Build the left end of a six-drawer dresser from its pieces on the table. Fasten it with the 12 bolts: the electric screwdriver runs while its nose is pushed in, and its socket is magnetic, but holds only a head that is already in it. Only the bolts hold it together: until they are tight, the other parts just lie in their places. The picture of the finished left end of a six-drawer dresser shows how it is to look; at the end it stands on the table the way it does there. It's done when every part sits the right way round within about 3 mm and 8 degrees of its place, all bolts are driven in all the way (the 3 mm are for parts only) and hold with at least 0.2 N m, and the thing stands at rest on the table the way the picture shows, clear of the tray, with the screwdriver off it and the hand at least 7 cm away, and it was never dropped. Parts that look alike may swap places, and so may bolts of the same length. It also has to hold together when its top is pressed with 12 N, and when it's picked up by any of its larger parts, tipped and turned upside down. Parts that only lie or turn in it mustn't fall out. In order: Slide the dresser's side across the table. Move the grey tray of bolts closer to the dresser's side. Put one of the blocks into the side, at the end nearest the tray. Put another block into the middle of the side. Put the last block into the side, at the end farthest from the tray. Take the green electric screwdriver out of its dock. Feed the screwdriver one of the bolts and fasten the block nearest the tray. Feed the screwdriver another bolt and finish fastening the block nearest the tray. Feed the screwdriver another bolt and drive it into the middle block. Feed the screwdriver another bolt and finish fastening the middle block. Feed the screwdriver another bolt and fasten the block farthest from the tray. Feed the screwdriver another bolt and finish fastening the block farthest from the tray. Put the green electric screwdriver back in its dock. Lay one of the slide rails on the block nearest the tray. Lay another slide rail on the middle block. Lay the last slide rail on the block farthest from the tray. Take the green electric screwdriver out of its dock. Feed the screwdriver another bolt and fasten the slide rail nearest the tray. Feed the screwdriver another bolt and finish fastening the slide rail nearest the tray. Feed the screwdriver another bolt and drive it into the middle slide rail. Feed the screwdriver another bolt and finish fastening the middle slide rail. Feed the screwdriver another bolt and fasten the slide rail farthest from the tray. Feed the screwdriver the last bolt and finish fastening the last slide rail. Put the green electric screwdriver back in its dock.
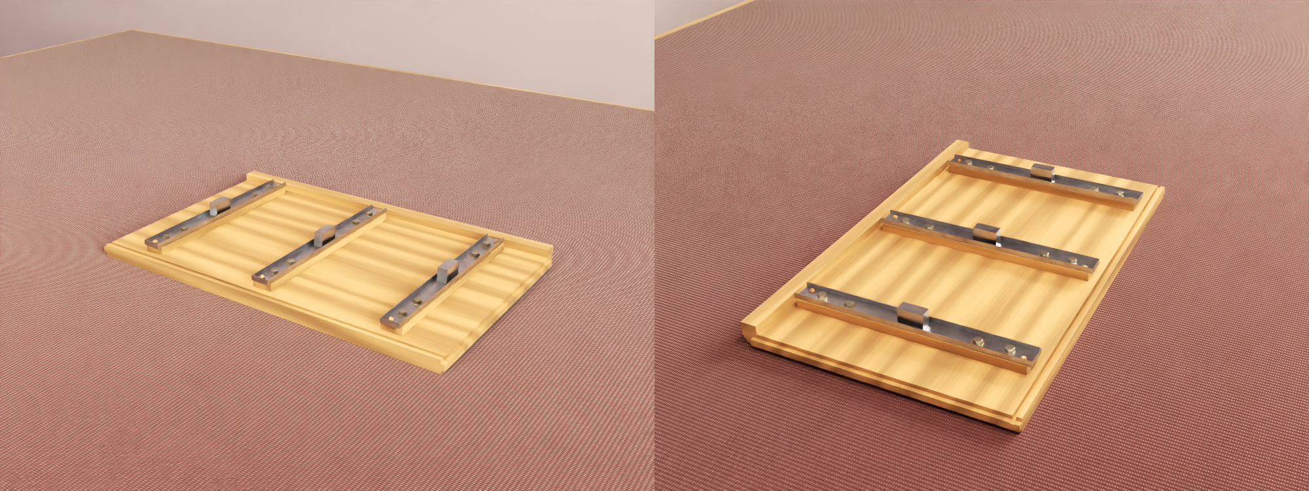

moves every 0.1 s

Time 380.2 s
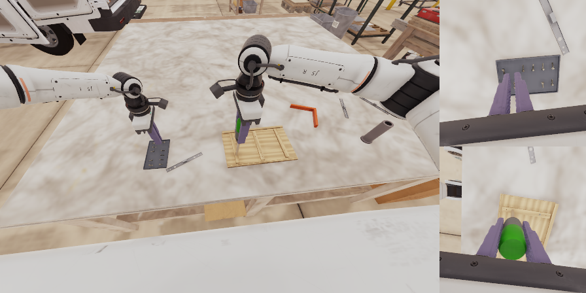C555 R519607330499600501486499599038e589543304 L433633346500600499514499401009e401531286

R500504500
hold
hold
hold
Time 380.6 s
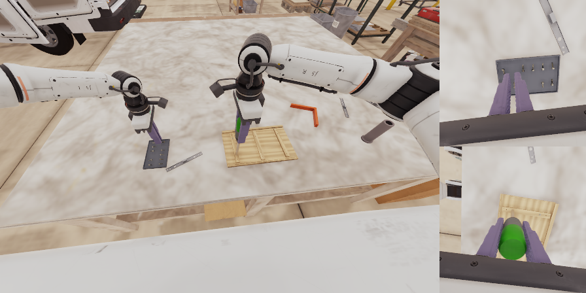C555 R519607330499600500486499599038e589544304 L433632346500600499514499401009e401531286

R500504500
hold
hold
R501504499
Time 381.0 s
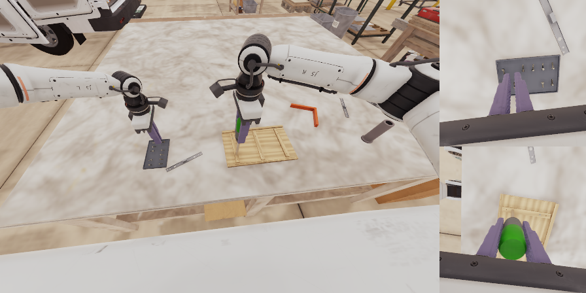C555 R519607330499600500486499599038e589544304 L433632346500600499514499401009e401531286

hold
R500504500
hold
hold
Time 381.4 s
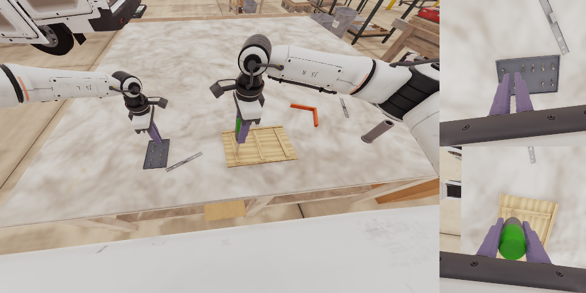C555 R519608330499600501486499599038e589544304 L433632346500600499514499401009e401531286

hold
hold
hold
R501504500
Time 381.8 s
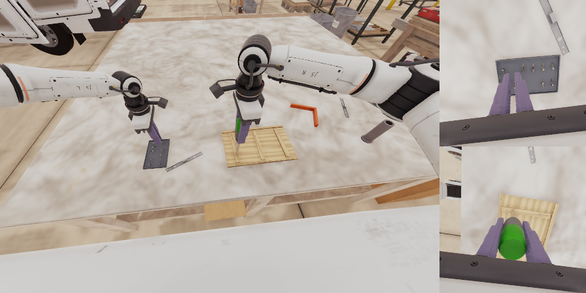C555 R519608330499600501486499599038e589544304 L433632346500600499514499401009e401531286

hold
hold
R500504499
hold
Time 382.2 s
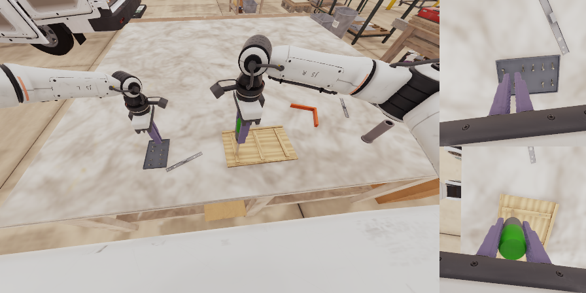C555 R519608330498600501486499599038e589544304 L433632346500600499514499401009e401531286

R500504500
hold
R500504500
hold
